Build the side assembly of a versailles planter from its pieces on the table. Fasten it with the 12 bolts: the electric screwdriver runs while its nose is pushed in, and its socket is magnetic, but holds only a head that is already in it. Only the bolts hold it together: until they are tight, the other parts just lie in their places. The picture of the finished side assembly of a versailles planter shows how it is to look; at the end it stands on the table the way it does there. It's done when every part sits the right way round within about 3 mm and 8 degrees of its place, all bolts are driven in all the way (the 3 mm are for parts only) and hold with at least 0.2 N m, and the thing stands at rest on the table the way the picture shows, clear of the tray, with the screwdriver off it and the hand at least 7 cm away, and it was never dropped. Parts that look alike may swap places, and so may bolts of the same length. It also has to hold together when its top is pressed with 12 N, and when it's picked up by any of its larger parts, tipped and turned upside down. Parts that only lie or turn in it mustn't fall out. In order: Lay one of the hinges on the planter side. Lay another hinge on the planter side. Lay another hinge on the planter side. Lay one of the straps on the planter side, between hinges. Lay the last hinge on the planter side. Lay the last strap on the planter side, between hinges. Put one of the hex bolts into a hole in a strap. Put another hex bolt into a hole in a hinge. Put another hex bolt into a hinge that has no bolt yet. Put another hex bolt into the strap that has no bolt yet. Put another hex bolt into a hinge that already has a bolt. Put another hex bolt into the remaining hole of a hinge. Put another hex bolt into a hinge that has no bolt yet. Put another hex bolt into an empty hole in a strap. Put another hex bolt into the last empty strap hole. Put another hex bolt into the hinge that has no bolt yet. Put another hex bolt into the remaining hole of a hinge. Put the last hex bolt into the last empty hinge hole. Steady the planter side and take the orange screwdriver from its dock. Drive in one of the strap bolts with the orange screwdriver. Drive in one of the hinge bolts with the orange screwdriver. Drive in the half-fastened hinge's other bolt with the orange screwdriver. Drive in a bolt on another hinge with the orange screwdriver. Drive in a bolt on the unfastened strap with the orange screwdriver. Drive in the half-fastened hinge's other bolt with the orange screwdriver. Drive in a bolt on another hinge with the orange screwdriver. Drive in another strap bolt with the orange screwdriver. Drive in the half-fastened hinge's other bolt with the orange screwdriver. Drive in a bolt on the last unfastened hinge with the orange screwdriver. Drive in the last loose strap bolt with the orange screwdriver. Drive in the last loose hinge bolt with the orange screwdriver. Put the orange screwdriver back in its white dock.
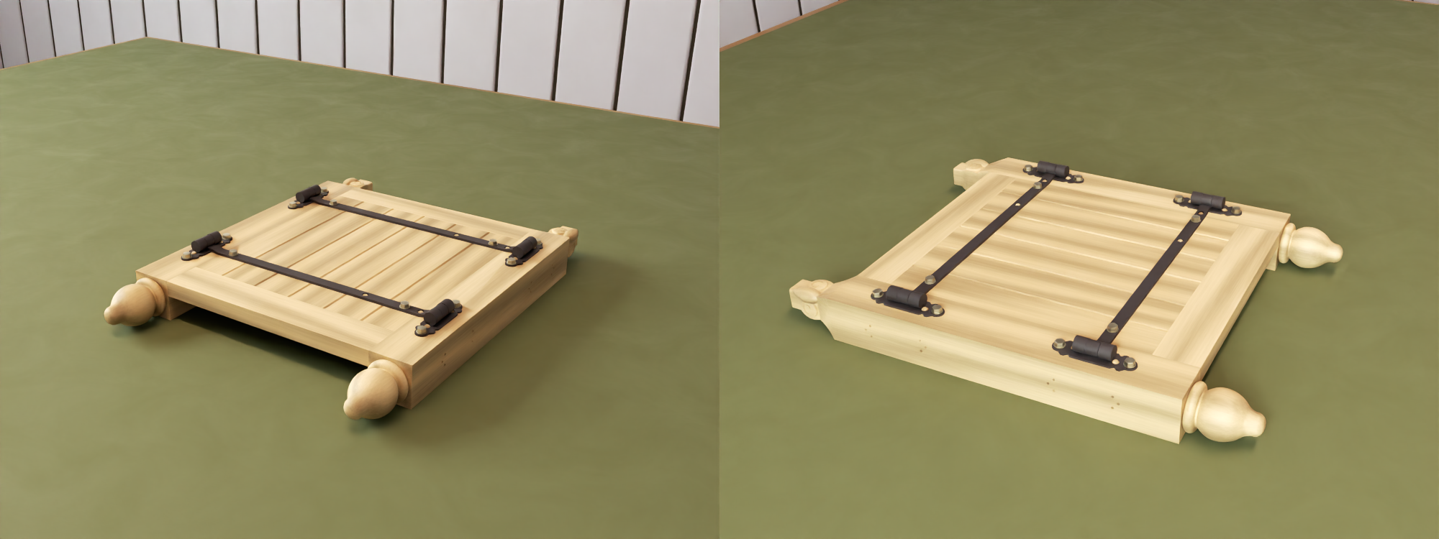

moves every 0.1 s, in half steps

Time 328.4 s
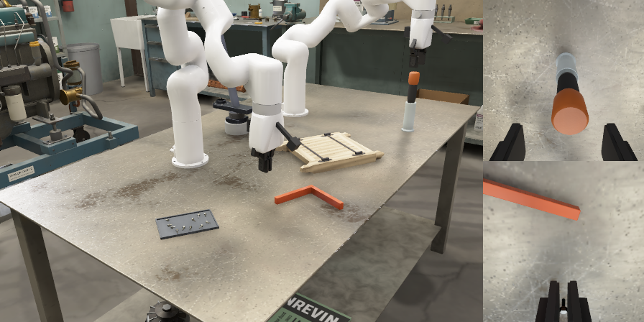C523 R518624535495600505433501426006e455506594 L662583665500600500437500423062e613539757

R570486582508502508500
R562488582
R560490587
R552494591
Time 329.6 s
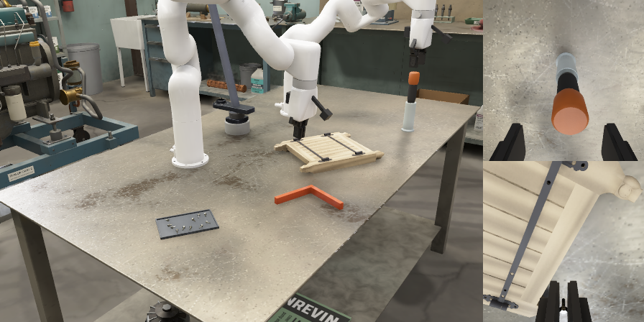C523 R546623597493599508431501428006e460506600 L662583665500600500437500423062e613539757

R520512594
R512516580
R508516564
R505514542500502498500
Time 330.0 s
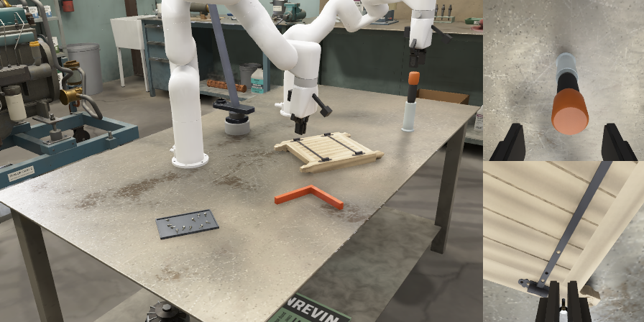C523 R549626613493599508431500428006e465507602 L662583665500600500437500423062e613539757

R503514530
R504514520
R504512510
R502510504
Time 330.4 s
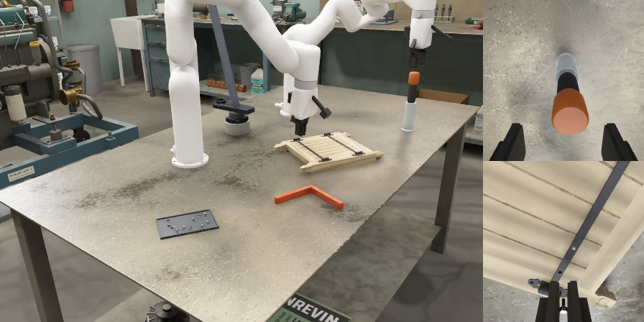C523 R550629616493599508430501428006e468507603 L662583665500600500437500423062e613539757

hold
hold
hold
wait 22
R502502500
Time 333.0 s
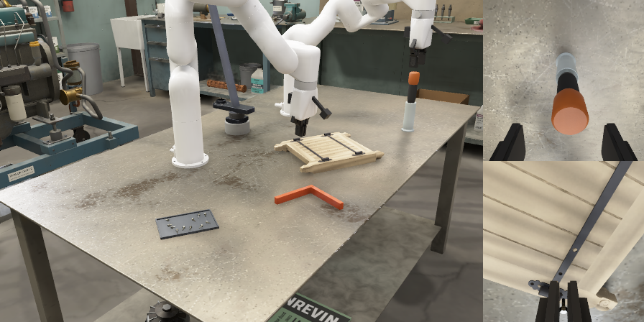C523 R550629616493599508430501428006e468507603 L662583665500600500437500423062e613539757

R506504498500500502500
R508508496
R508508494500500502500
R506510496
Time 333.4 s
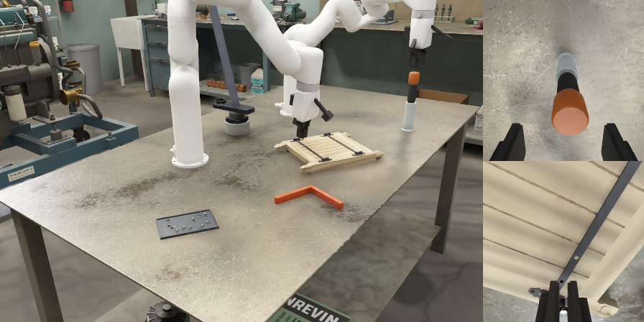C523 R551630616492599508430500428006e471508603 L662583665500600500437500423062e613539757

R506510496
R504512498
R504512498
R502510500
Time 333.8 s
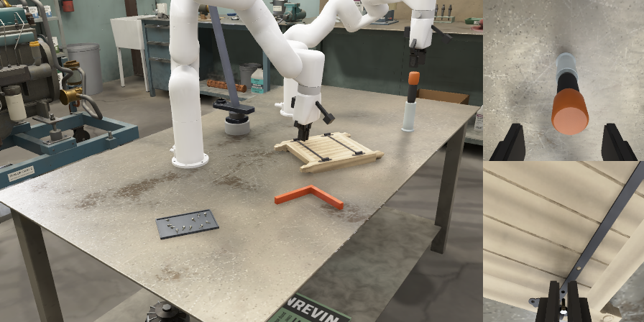C523 R552633615492599508430500428006e473508603 L662583665500600500437500423062e613539757

R500510500
R500506502
R498506502
hold
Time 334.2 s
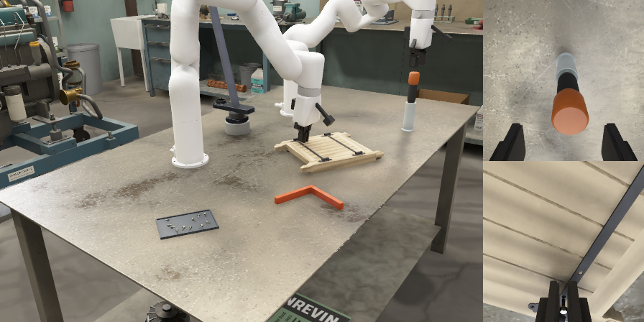C523 R552634615492599508430500428006e474509603 L662583665500600500437500423062e613539757

hold
R500502500
hold
hold
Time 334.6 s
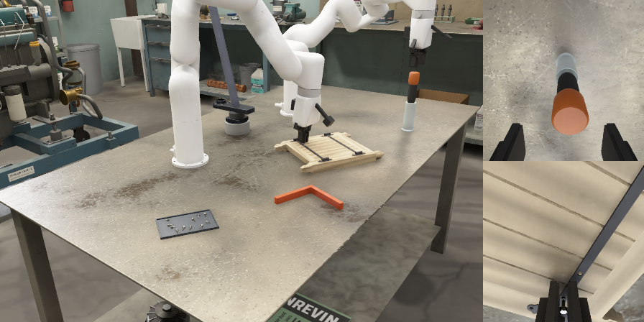C523 R552635615492599508430500428006e474509603 L662583665500600500437500423062e613539757

R500502498
hold
R500502500
R500502500
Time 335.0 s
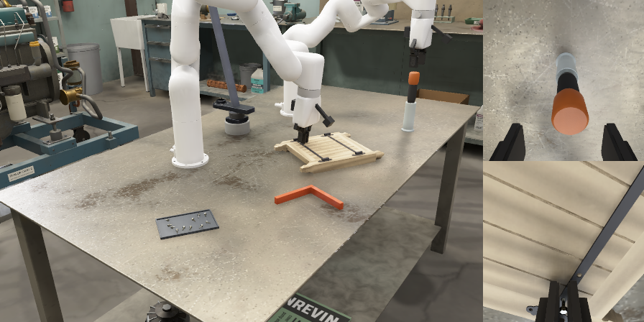C523 R552635615492599508430500428006e475509603 L662583665500600500437500423062e613539757

R500504500
R500506500
R500506500
R500504500
